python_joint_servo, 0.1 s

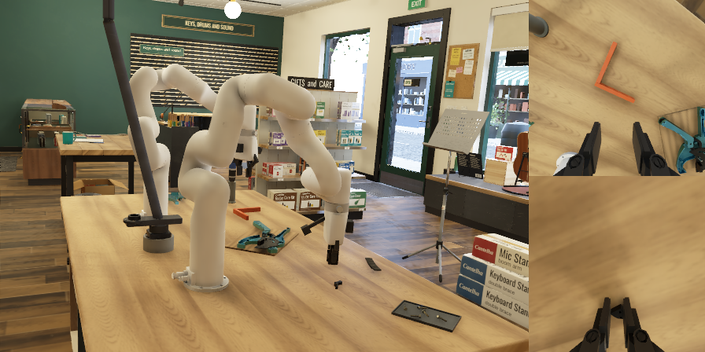R joints 11 14 -6 136 3 30 -155, 492 -296 790, 0 0 -100, 38 93 0, 16. L joints 29 -19 -27 139 -10 59 -142, 432 330 961, 0 0 -100, 50 -87 0, 41. Camera -349 -1552 1293, 42 89 -17, 91 -41 6
right.servo_j([0.186, 0.253, -0.103, 2.380, 0.047, 0.515, -2.709])
right.gripper.move(0.016)
left.servo_j([0.507, -0.333, -0.476, 2.420, -0.175, 1.030, -2.477])
left.gripper.move(0.041)

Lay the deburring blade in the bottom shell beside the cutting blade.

right.servo_j([0.189, 0.187, -0.106, 2.374, 0.031, 0.585, -2.695])
right.gripper.move(0.008)
